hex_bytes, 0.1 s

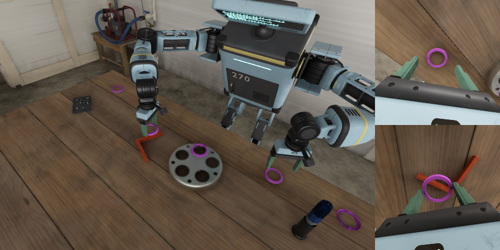R -144 631 681, -1 100 -1, -35 -1 -94, 74. L 388 627 480, 1 100 0, -99 1 12, 90. Base. Camera 713, 3 67 75, 100 -4 0

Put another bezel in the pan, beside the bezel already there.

8F98877E97FC7FB6026937CF8088A480080479F2E9800800800
